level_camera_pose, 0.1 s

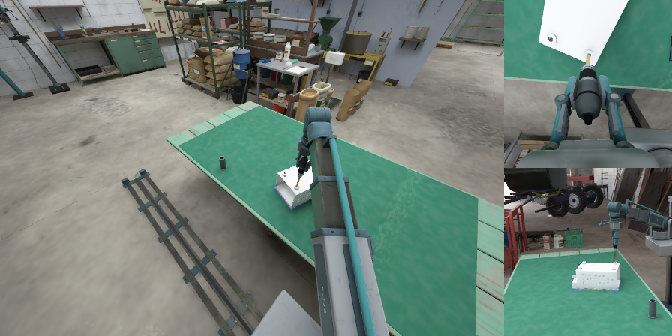R 222 517 514, 1 100 1, 81 0 -59, 29. Base. Head 44 46. Camera 811, 0 72 70, 100 0 0
R555629378501600501581500441029 B500500500 E500500

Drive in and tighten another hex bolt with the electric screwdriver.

R555630378501600501581500441000
